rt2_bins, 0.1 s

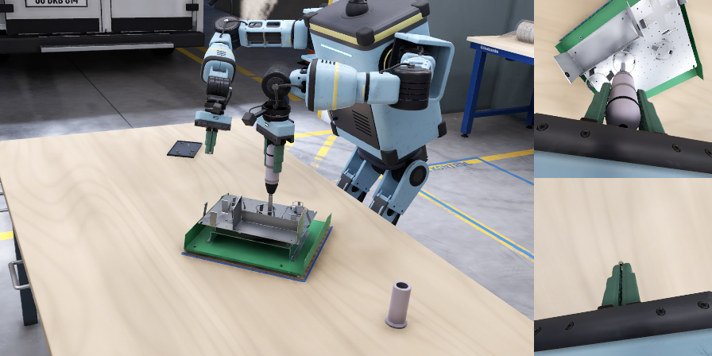R 505 -150 841, 25 31 -92, 97 -14 21, 2. L 541 347 986, -1 1 -100, 1 -100 -1, 36. Base. Camera 1231 1580 1546, -44 -81 -39, -89 46 6

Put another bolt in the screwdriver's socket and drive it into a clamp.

0 127 147 133 140 128 119 255 128 128 128 128 128 128 255 128 128 128
